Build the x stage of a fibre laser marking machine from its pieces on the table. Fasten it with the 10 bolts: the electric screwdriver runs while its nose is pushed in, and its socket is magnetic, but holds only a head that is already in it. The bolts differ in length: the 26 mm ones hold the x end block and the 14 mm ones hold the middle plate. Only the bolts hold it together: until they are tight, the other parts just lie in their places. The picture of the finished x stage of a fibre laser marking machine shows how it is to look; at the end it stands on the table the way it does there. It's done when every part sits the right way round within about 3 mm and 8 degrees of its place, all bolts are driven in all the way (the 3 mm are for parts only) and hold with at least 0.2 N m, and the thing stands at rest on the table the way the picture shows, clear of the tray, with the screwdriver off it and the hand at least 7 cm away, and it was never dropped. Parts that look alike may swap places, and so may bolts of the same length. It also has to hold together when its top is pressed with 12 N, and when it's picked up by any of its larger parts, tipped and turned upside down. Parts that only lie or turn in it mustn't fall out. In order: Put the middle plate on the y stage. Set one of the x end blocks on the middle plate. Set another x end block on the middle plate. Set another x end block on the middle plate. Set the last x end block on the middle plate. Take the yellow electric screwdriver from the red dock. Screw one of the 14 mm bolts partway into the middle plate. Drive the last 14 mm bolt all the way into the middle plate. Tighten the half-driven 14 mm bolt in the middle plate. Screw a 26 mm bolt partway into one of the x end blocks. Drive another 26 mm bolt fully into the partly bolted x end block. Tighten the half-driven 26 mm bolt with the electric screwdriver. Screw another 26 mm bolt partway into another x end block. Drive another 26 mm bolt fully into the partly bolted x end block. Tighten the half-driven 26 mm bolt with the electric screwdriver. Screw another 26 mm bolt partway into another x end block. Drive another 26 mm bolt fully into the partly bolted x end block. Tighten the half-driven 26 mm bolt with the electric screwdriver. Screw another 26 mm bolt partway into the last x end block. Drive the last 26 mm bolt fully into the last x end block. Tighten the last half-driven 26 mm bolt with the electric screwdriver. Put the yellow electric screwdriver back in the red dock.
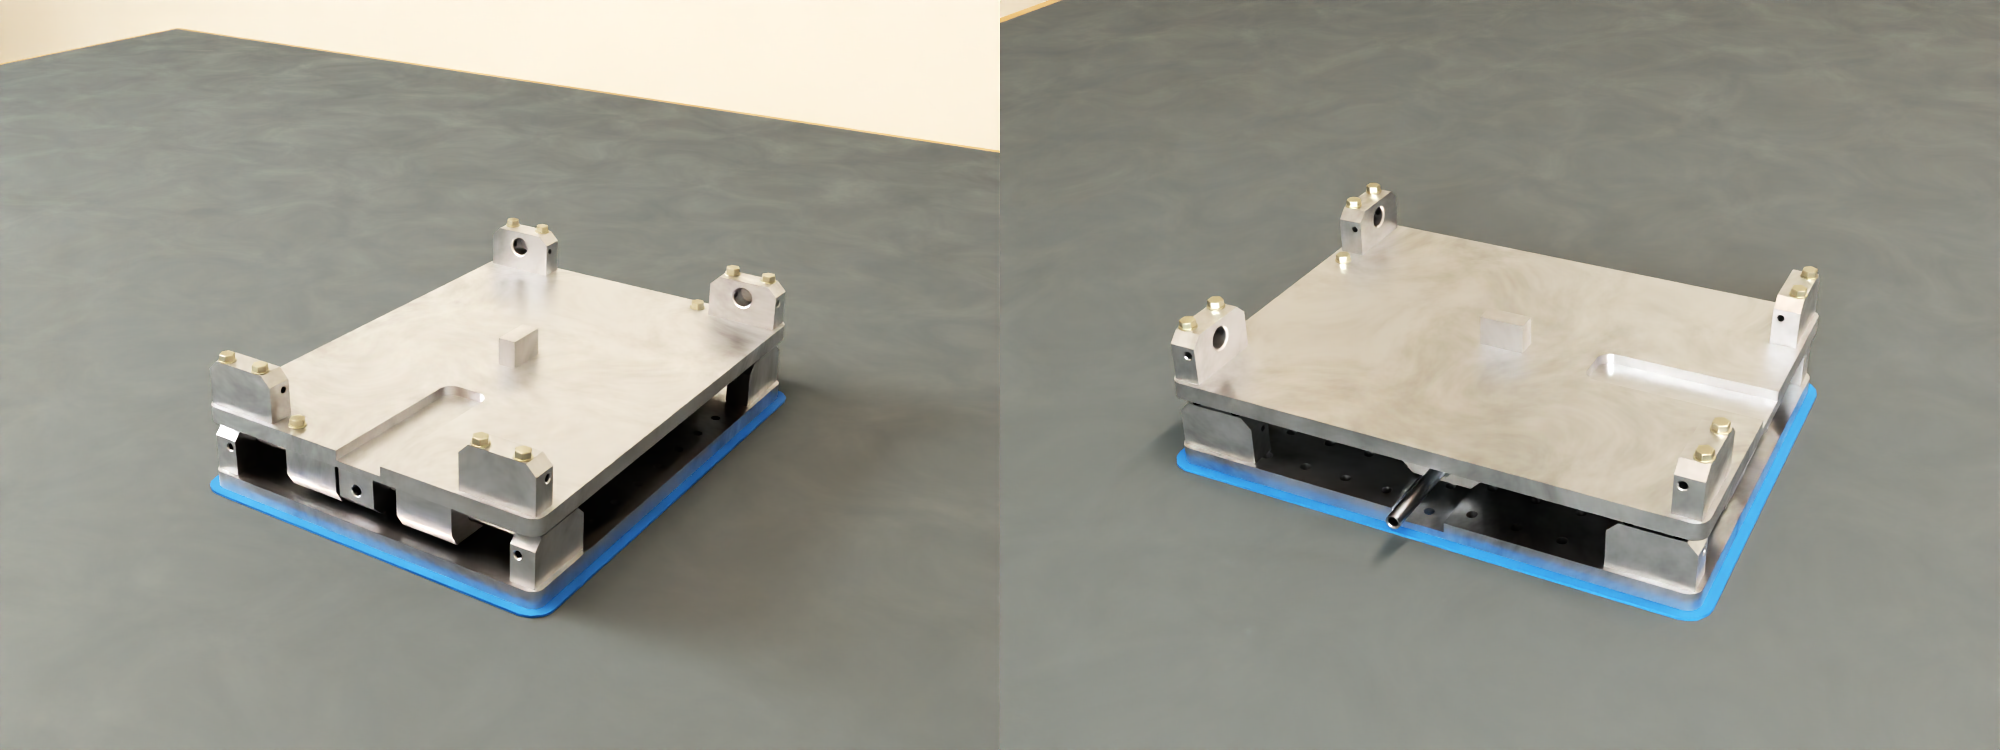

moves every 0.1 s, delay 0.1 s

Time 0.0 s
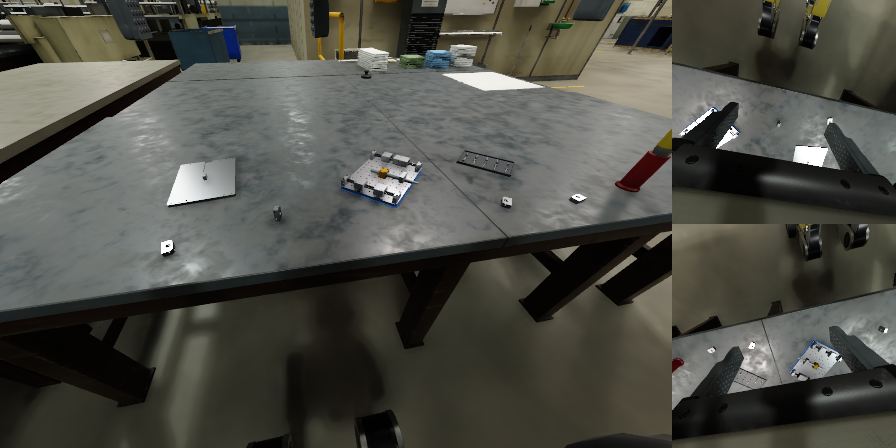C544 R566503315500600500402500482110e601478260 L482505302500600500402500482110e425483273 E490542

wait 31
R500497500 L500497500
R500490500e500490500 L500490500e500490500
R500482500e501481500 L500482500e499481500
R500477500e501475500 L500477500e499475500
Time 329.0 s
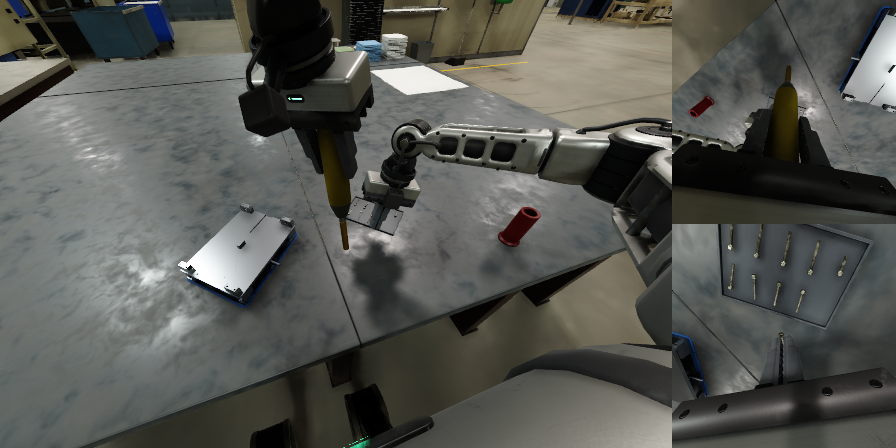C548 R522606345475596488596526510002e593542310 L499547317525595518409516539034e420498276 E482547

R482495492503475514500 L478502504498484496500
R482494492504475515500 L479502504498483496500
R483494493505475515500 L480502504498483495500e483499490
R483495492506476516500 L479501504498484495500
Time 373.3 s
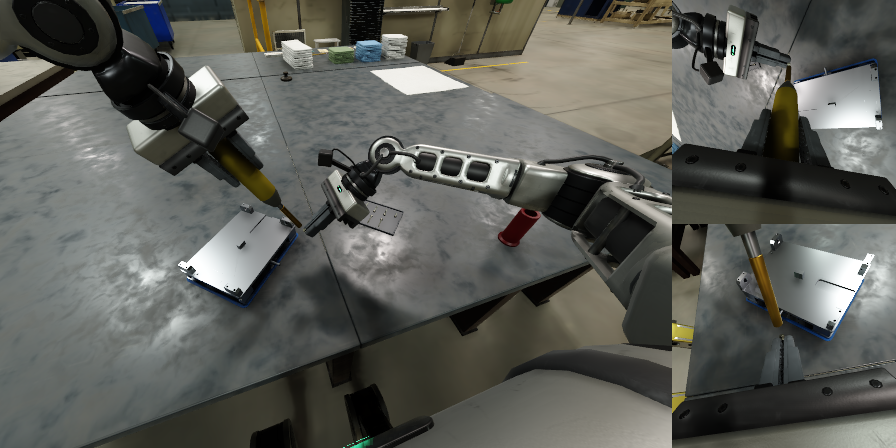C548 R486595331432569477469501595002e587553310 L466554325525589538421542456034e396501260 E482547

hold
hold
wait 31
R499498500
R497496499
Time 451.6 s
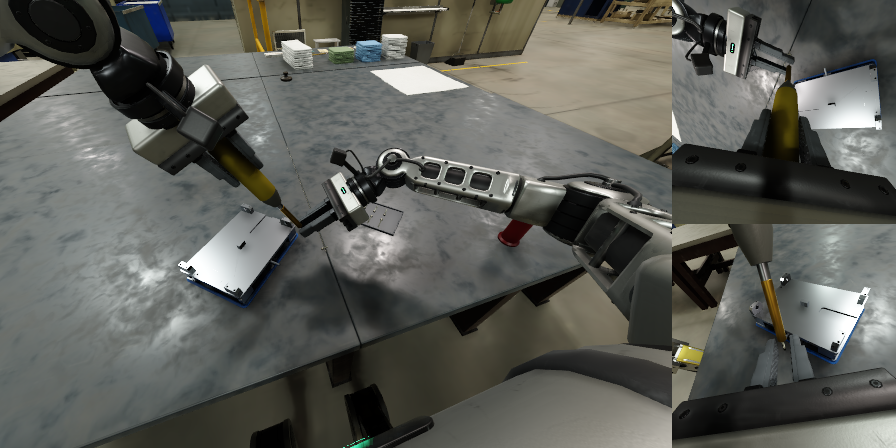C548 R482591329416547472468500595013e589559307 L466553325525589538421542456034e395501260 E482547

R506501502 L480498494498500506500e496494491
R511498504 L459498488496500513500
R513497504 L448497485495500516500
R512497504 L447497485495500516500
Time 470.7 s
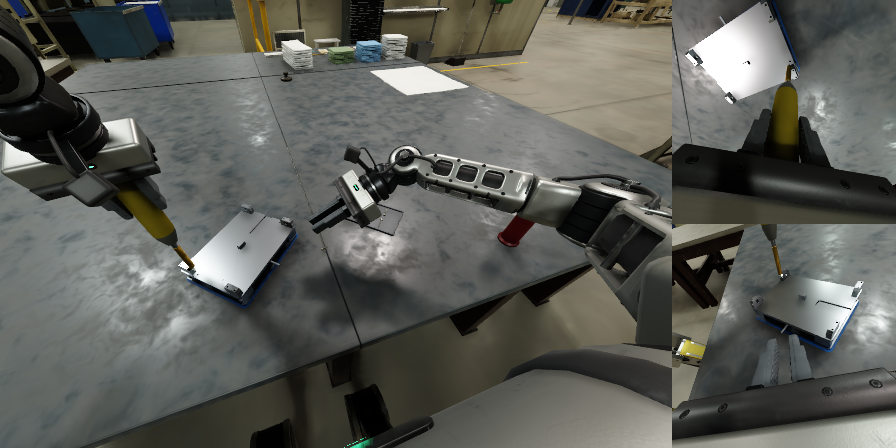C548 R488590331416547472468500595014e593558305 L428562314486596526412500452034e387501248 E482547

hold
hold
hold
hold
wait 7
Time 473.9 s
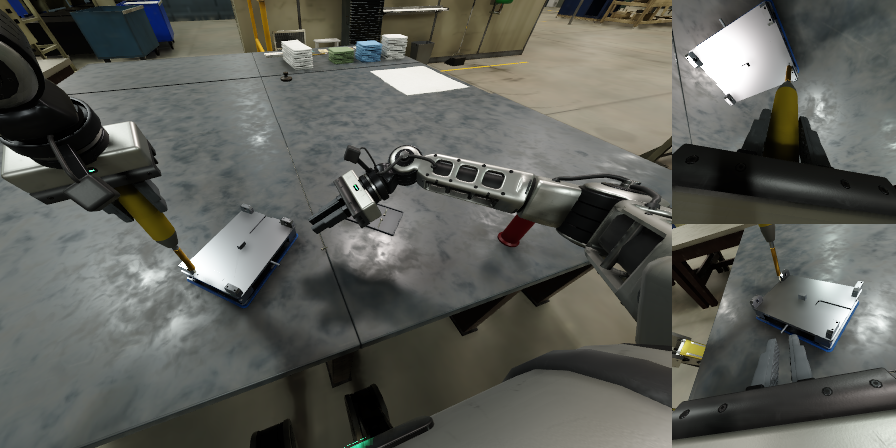C548 R488590331416547472468500595014e593558305 L429563313486596526412500452034e387501247 E482547

L500502500
L500501500
L500501500e501497499
L500501500
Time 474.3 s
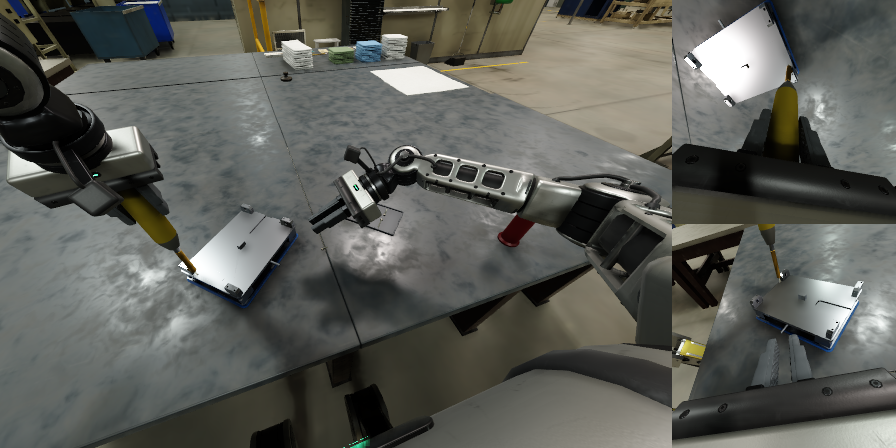C548 R488590331416547472468500595014e593558305 L429564313486596526412500452034e387501248 E482547

L500501500
hold
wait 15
L500500499
L500501499
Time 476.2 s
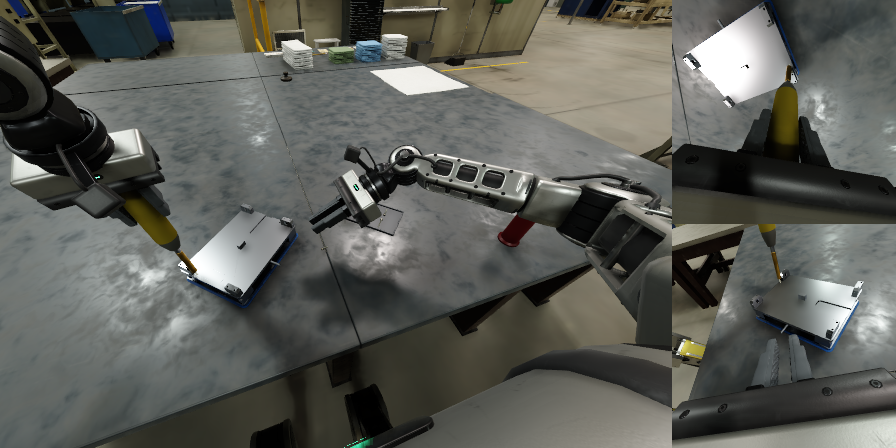C548 R488590331416547472468500595014e593558305 L429565313486596526412500452034e387501248 E482547

L500502500
L500502500
L500502500
hold
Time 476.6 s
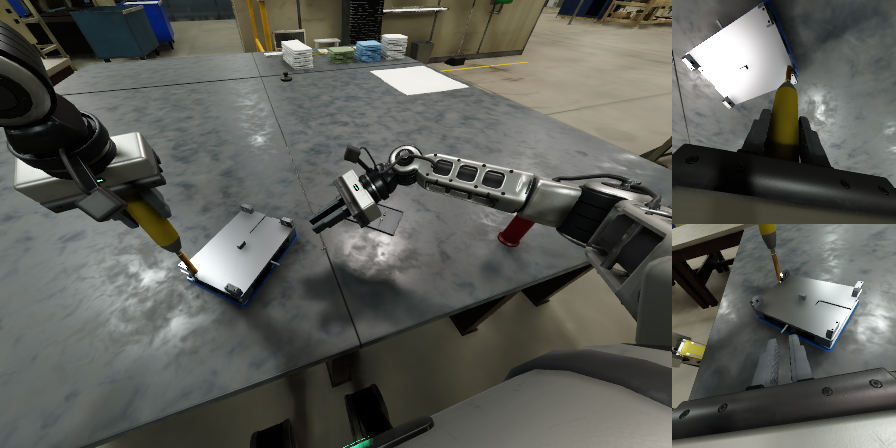C548 R488590331416547472468500595014e593558305 L429566313486596526412500452034e387502248 E482547

L500500500
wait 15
L500500500
L500502500
L500504500
L500505500
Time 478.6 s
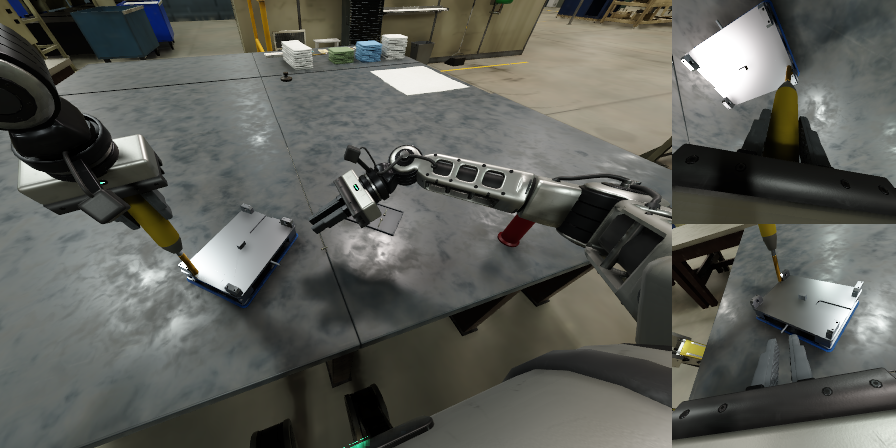C548 R488590331416547472468500595014e593558305 L429567313486596526412500452034e386502248 E482547

L500505500
hold
L500504500
hold
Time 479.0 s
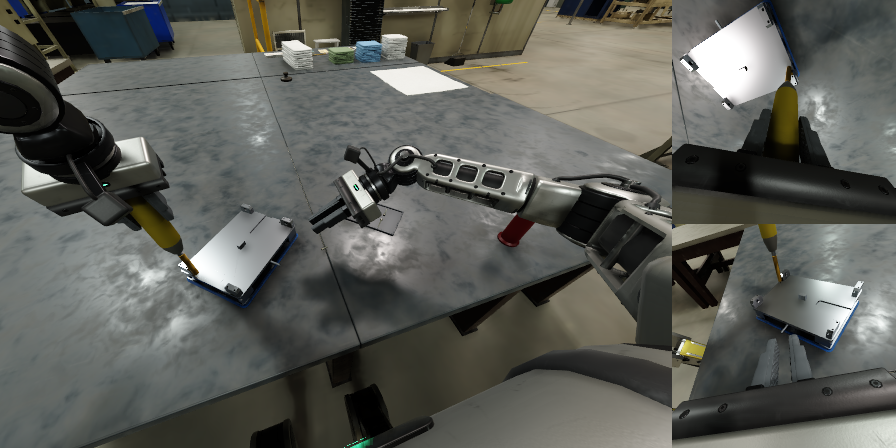C548 R488590331416547472468500595014e593558305 L429567313486596526412500452034e387502249 E482547

hold
hold
hold
hold
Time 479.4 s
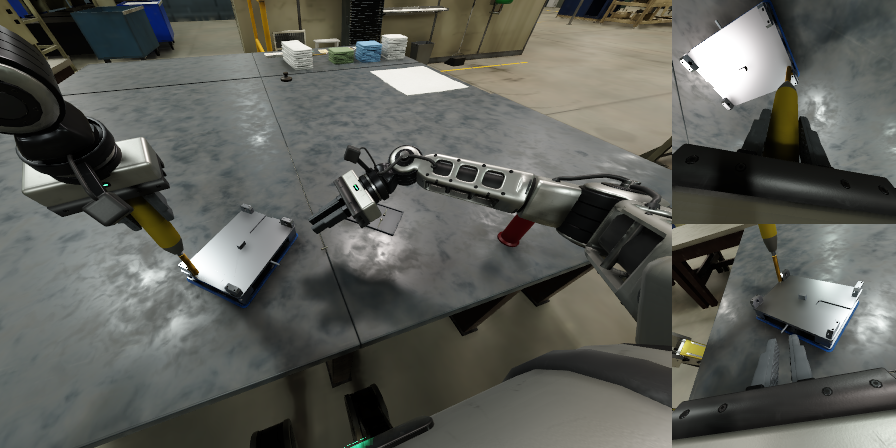C548 R488590331416547472468500595014e593558305 L429567313486596526412500452034e387502249 E482547

hold
hold
hold
L500504500
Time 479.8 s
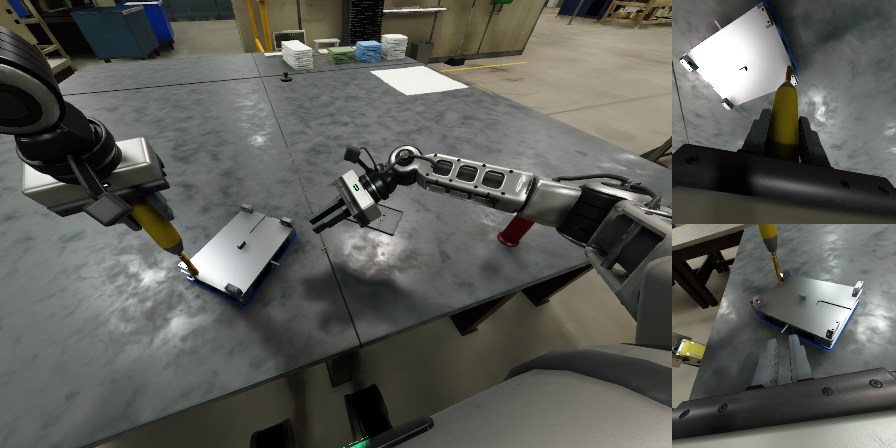C548 R488590331416547472468500595014e593558305 L429567313486596526412500452034e387502249 E482547

hold
hold
hold
hold
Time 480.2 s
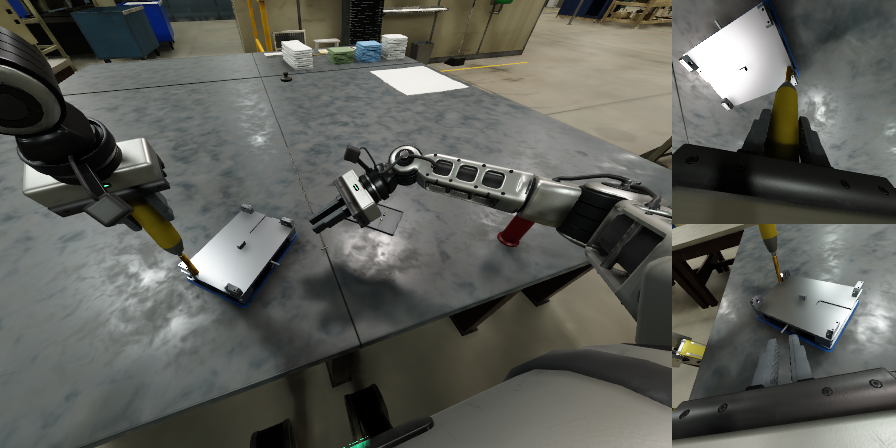C548 R488590331416547472468500595014e593558305 L429567313486596526412500452034e387502249 E482547

hold
hold
hold
hold
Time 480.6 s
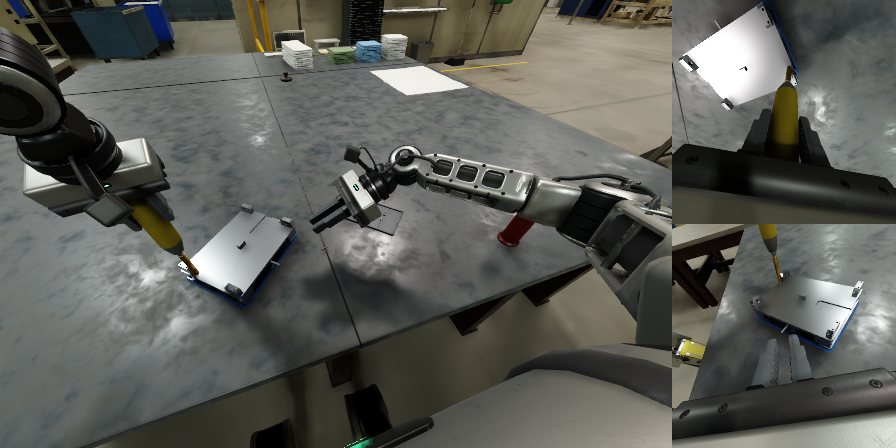C548 R488590331416547472468500595014e593558305 L429567313486596526412500452034e387502249 E482547

hold
hold
L500502499
L500500499
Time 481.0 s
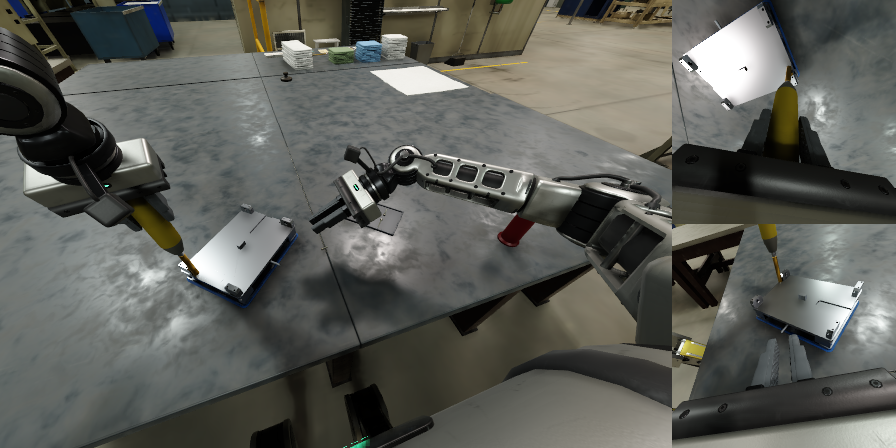C548 R488590331416547472468500595014e593558305 L429567313486596526412500452034e387502249 E482547

L500498500
L500499500
hold
hold
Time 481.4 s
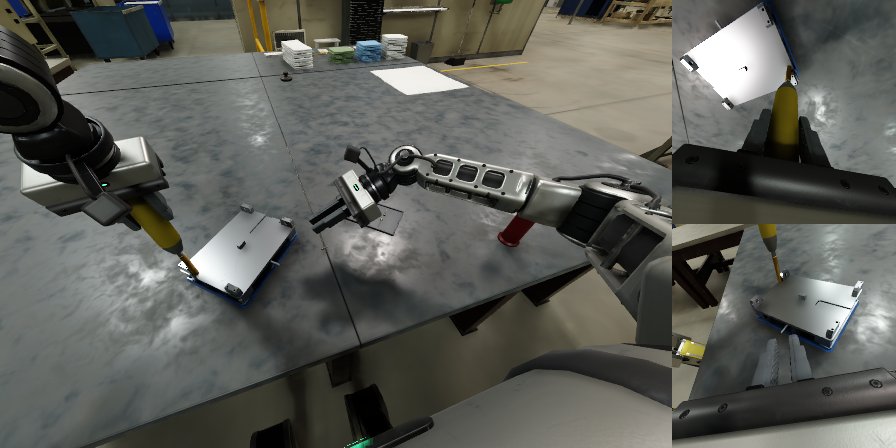C548 R488590331416547472468500595014e593558305 L429567313486596526412500452034e387502248 E482547

hold
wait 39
R501502501501499497503
R504509503506497487500
R506514504511495479495
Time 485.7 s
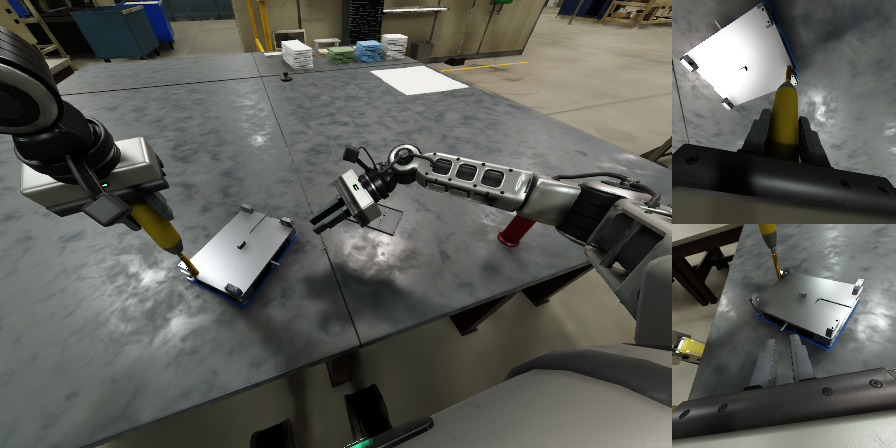C548 R489592332421555472466499594017e591556306 L429567313486596526412500452034e386502248 E482547

R507515505512494476500
R509515506512495475496
R509515506512495475500
R509514506512494476500e478482516
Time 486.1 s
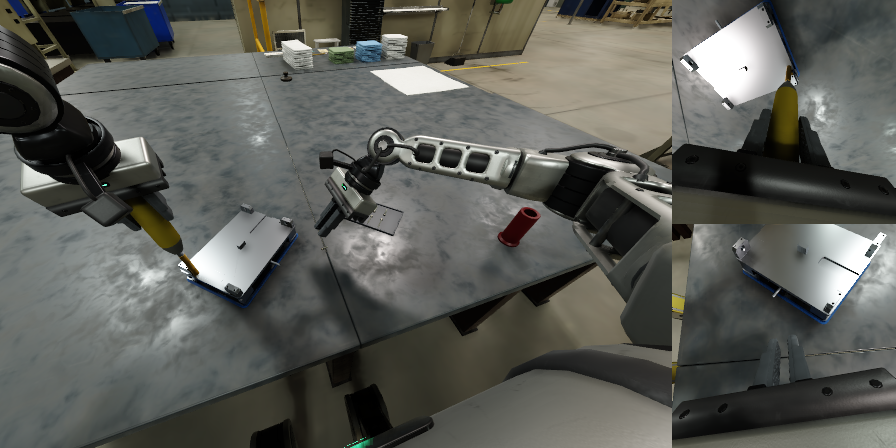C548 R492599334450584479457496590012e584549313 L429567313486596526412500452034e387502248 E482547

R509514506512494476500
R509513507512495476500
R508512507511495478500
R507512506509495481500
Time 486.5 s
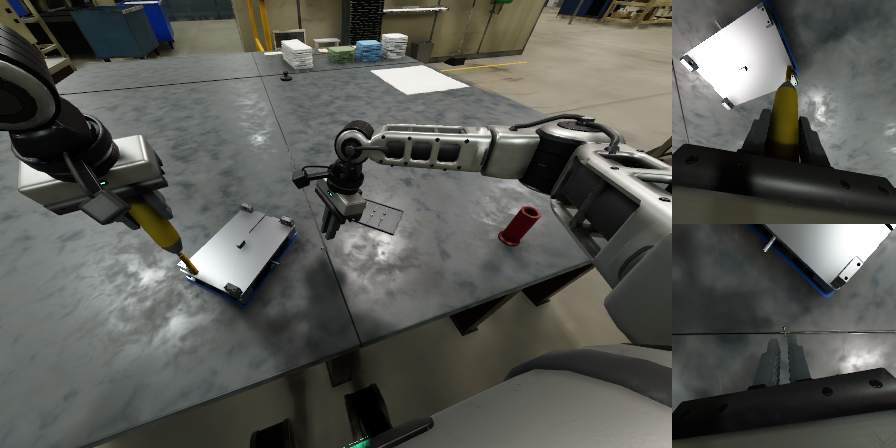C548 R496604337483598493449498586012e574543319 L429566313486596526412500452034e387502248 E482547

R506515504507497485500
R504514502505498490500
R502507501
hold
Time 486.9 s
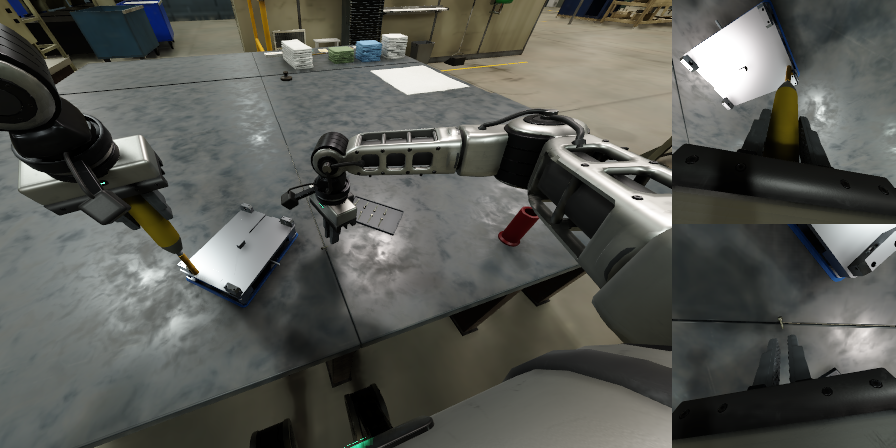C548 R498609338499600500445500584012e567542321 L429566313486596526412500452034e387502248 E482547

R500500500500500500500
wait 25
R499502499
R496506497500502499500
R494509496
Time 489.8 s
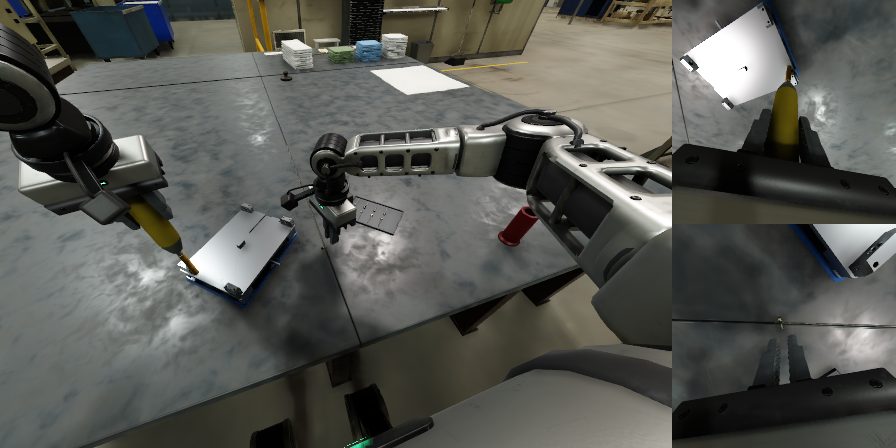C548 R497610338500600500446500584012e566543321 L429566313486596526412500452034e387502248 E482547

R494509496500502500500
R496508498
R498506499500501500500
R499505499
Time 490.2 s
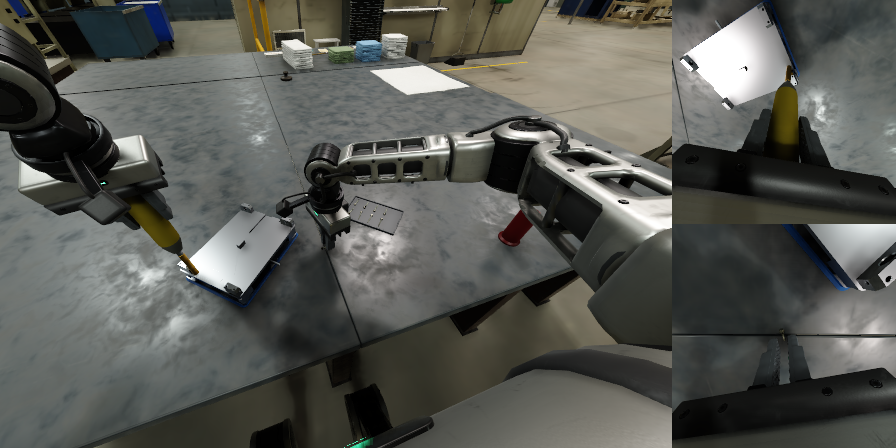C548 R495614337500600500448500585012e564545321 L429566313486596526412500452034e387502248 E482547

R499505499
hold
R500502500
R500502500500500500489
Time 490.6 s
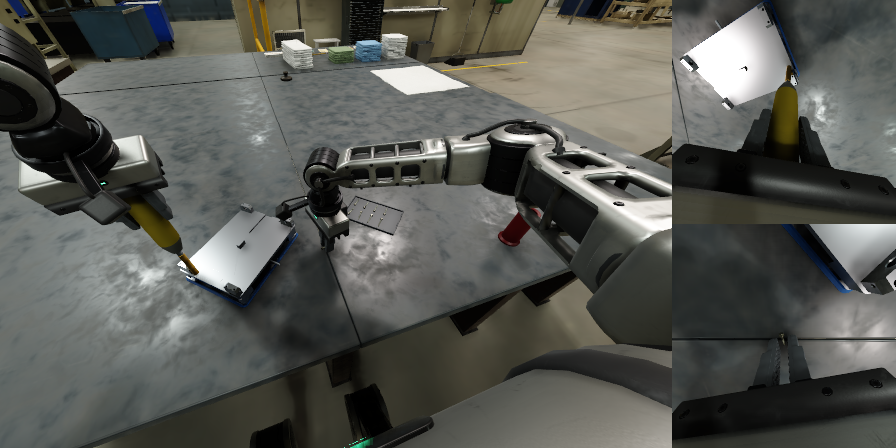C548 R495615336500600500448500586011e564545321 L429566313486596526412500452034e387502248 E482547

hold
hold
hold
hold
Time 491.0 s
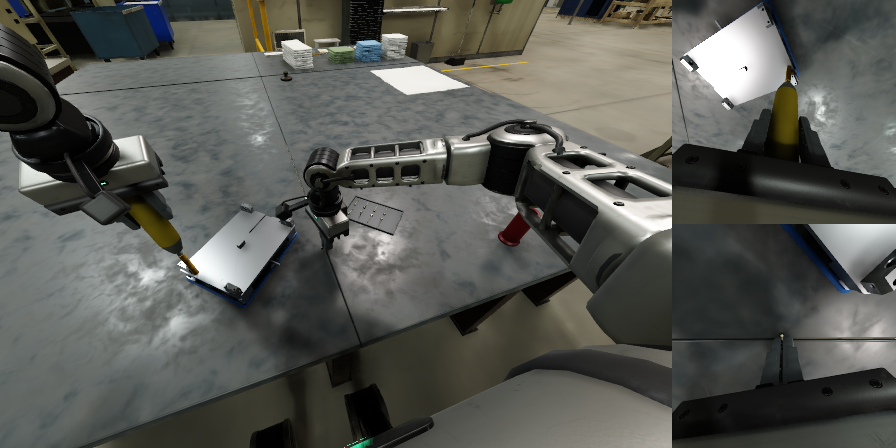C548 R495615337500600500449500586001e564545321 L429566313486596526412500452034e387502248 E482547

hold
hold
hold
hold
hold
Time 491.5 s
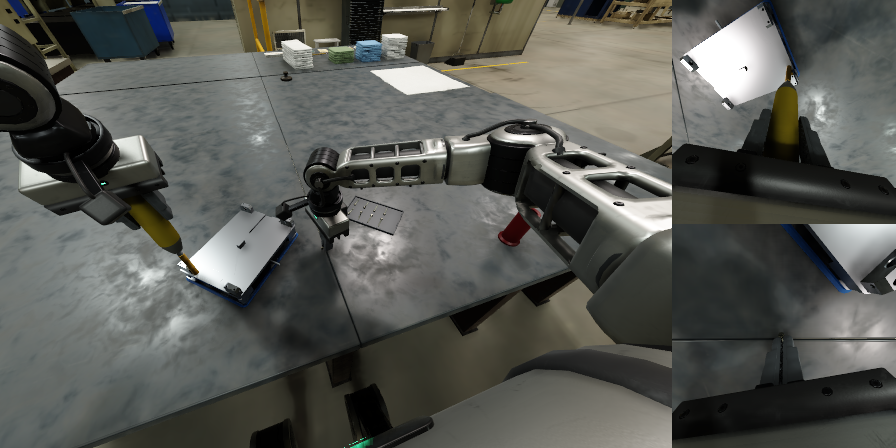C548 R495615337500600500449500586001e564545321 L429566313486596526412500452034e387502248 E482547

hold
hold
hold
hold
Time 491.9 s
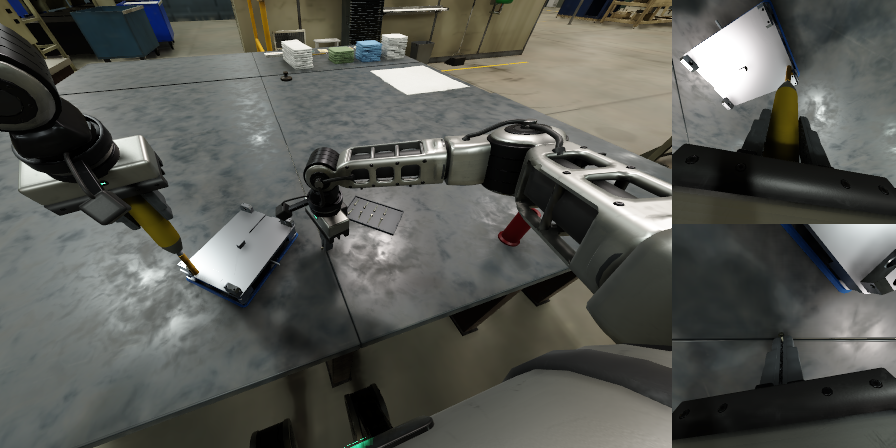C548 R495615337500600500449500586001e564545321 L429566313486596526412500452034e387502248 E482547

hold
hold
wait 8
R500499500 L500498500
R499491499498501503500 L500496500
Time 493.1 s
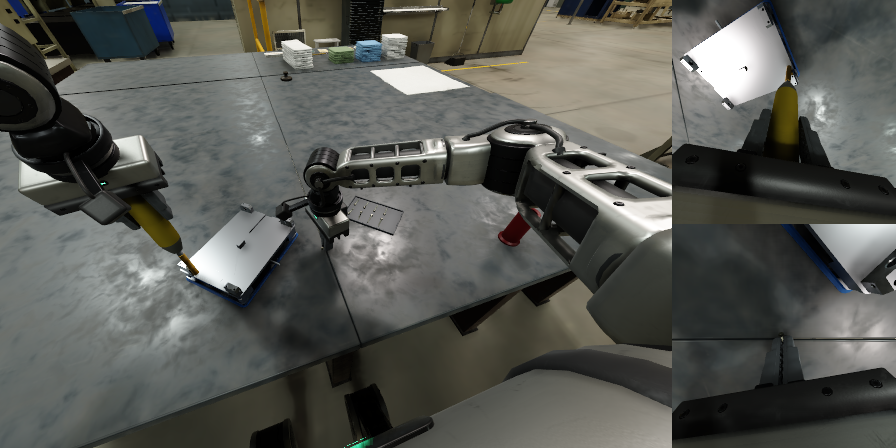C548 R495615336500600500449500586002e564545321 L429566313486596526412500452034e387502248 E482547

R498483498496502508500 L500492500
R496482497494502513500 L500488499
R495485496492503518500 L501485499
R494487495490504521500 L504482501500500499500e503491498
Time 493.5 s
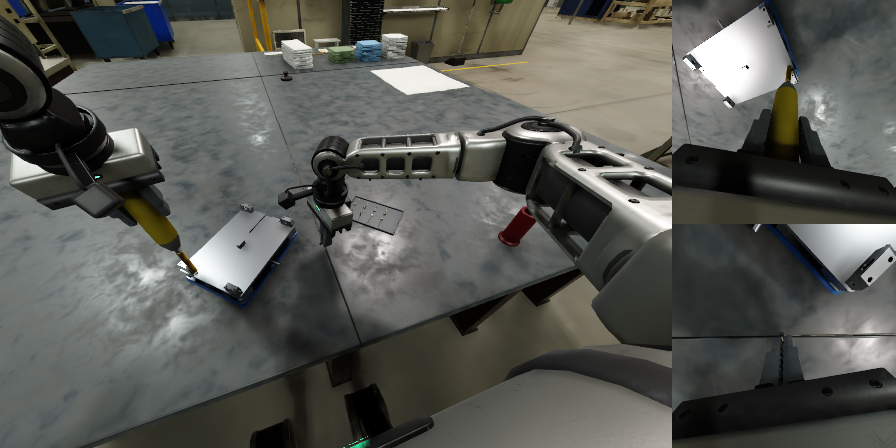C548 R494609335486599493451499587002e572545319 L429563313486596526412500452034e387501247 E482547

R494487495489505523500 L511479504501500497500
R494486495489505524500 L522481507503500494500
R493486495489505525500 L532486510504500490500
R493486495488505525500 L541489514505501487500e508498512
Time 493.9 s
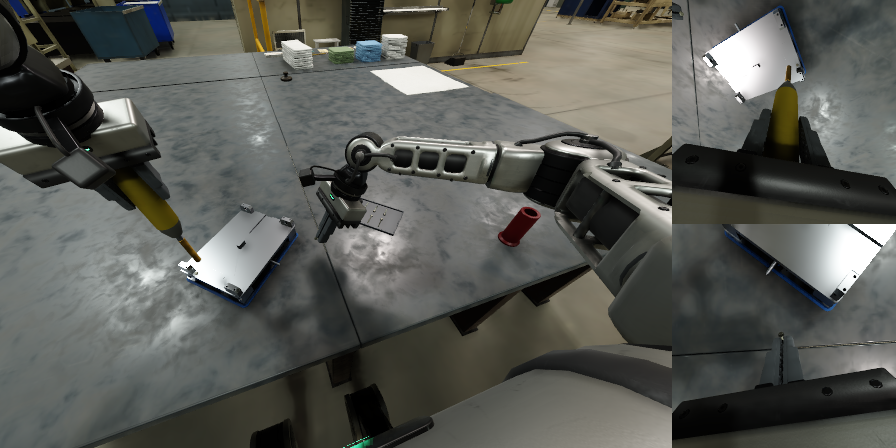C548 R491603333452585480458497591002e584550313 L436556315493596528412508453034e389498249 E482547

R494486496488505524500 L546492515505501485500
R494487496490505523500 L548493515505500484500
R493490496491504520500 L546495514505500485500e510503516
R491494496493503516500 L541499513505500487500
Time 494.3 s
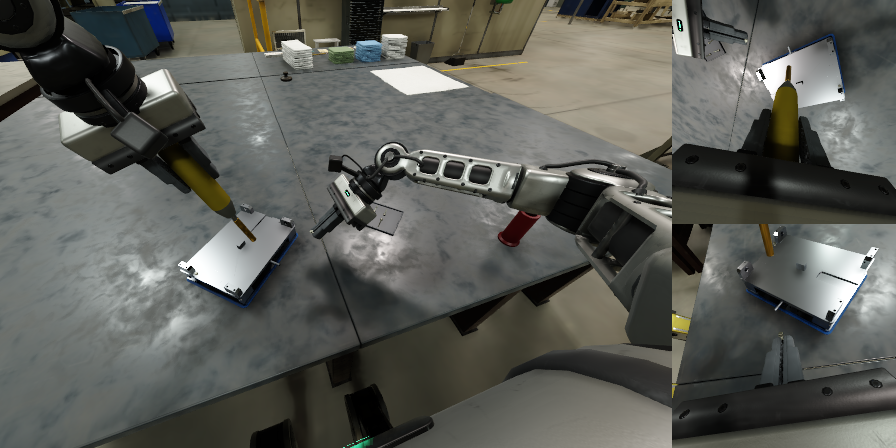C548 R488597331424559473466499594002e590558307 L456553321515593535416530454034e394499256 E482547

R490497496495502510500 L531501510504500490500
R494499497498501505500 L515501505
R498500499
hold
